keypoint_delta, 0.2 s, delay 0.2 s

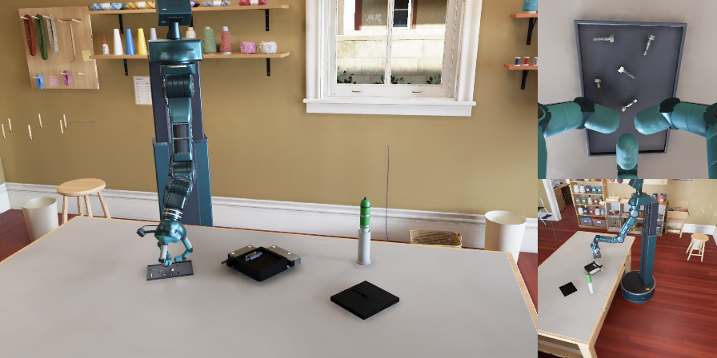R -337 757 1489, -6 100 6, 28 -4 96, 16, tips 0 -17 134, 14 8 133, -14 8 133. Base. Camera 1548, -1 30 95, 100 3 0

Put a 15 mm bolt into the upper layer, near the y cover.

R508513491483499513485494522t500499503i502501504m498502504 B500500500
